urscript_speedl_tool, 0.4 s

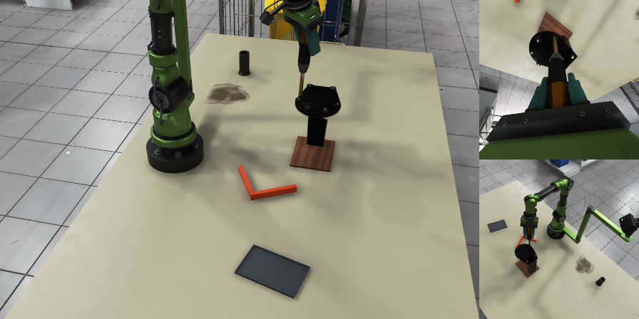R 177 542 1184, 29 94 16, -50 1 87, 35. Camera 898, 0 61 79, 100 1 0

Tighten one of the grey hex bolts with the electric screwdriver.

speedl(in_tool([0.013, 0.000, 0.010, 0.00, 0.00, 0.00]), a=5)
rq_move(251)
